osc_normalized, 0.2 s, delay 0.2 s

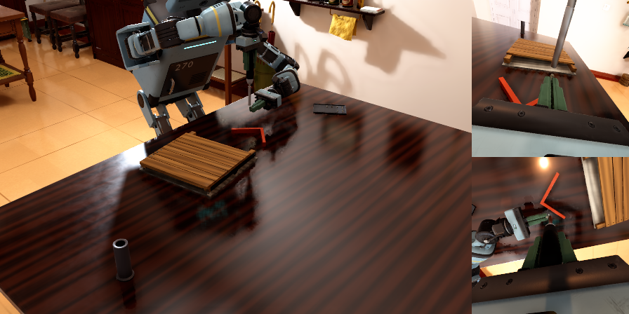R 521 0 286, 1 0 -100, 17 -99 1, 29. L 517 23 96, 17 -97 -14, -98 -17 0, 2. Base. Camera 1921 -1150 920, -69 53 -50, 61 79 0

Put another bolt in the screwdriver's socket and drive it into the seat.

[0.000, 0.000, 0.000, 0.000, 0.000, 0.000, 1.00, 0.001, -0.015, 0.000, 0.000, 0.000, 0.000, 0.95, 0.000, 0.000, 0.000]
